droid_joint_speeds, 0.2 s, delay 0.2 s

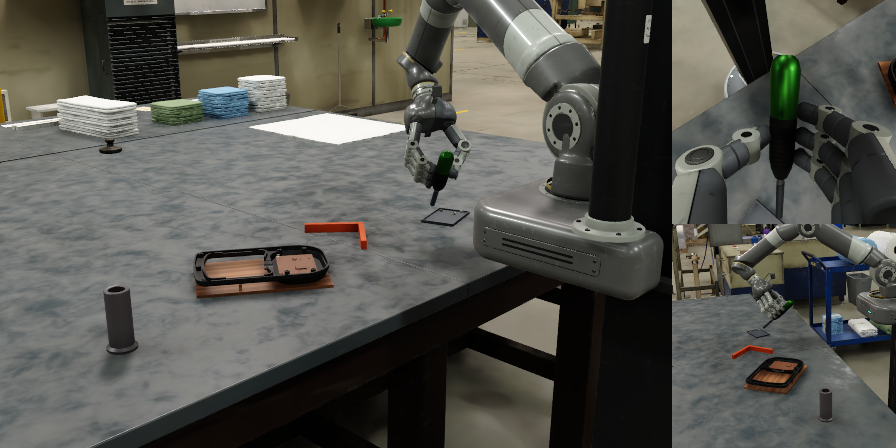R joints 14 50 -20 77 -25 122 -129, 502 -181 155, -55 38 -74, 62 79 -6, 24, tips 0 -26 175, 30 21 178, 0 22 178, -30 22 178. Torso joints 705. Base. Camera -533 1065 542, 70 -64 -30, -68 -73 -1

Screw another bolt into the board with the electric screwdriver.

[0.10, 0.10, -0.08, -0.08, 0.03, -0.55, -0.47, 0.94, 0.000, 0.000, 0.000, 0.000, 0.000, 0.000, 0.000, 0.000, 0.000, 0.000, 0.000, 0.000, 0.003, 0.000, 0.000, 0.00]
